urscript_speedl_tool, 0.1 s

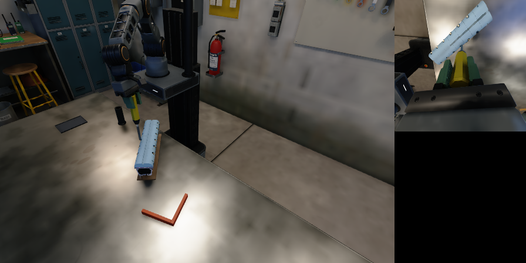R -248 415 705, 18 98 -10, -45 -1 -89, 30. Base. Camera 1476, 1 62 79, 100 -2 0

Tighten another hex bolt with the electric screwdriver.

speedl(in_tool([0.055, 0.091, 0.011, 0.00, 0.00, 0.00]), a=5)
rq_move(214)
set_base([0.000, 0.000, 0.00])
